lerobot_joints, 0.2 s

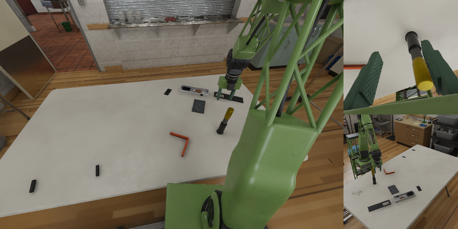R joints 9 22 126 -2 36 -4, 625 -98 226, -5 -1 -100, -6 -100 1, 60. Torso joints 587. Base. Head 2 48. Camera 19 197 747, 67 2 -74, 3 -100 0
{"j1.pos": 9.3, "j2.pos": 21.8, "j3.pos": 125.6, "j4.pos": -2.2, "j5.pos": 35.9, "j6.pos": -4.5, "grip.pos": 58, "t1.pos": 586.9, "forward.pos": 0.0, "left.pos": 0.0, "turn_left.pos": 0.0, "pan.pos": 1.9, "tilt.pos": 47.9}

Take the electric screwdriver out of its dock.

{"j1.pos": 11.2, "j2.pos": 18.2, "j3.pos": 128.3, "j4.pos": -2.5, "j5.pos": 39.2, "j6.pos": -7.2, "grip.pos": 58, "t1.pos": 586.9, "forward.pos": 0.0, "left.pos": 0.0, "turn_left.pos": 0.0, "pan.pos": 2.0, "tilt.pos": 47.9}
